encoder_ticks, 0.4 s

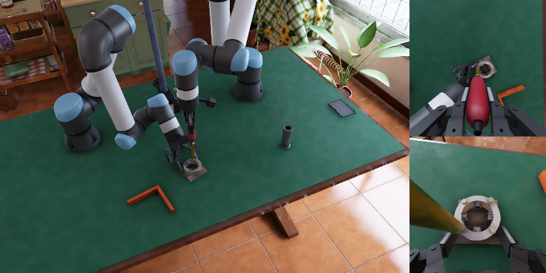R joints 42 30 139 208 108 22, 392 -36 784, 64 17 -75, 25 -97 -1, 75. L joints 38 8 101 108 90 113, 396 -11 980, 0 0 -100, 97 -26 0, 29. Camera 1264 -281 1825, -66 25 -71, 38 92 -4
2529,2394,3635,4411,3275,2299,75,2479,2137,3193,3281,3072,3332,29

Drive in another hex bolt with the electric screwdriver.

2528,2413,3632,4416,3271,2297,70,2480,2143,3196,3288,3074,3333,15
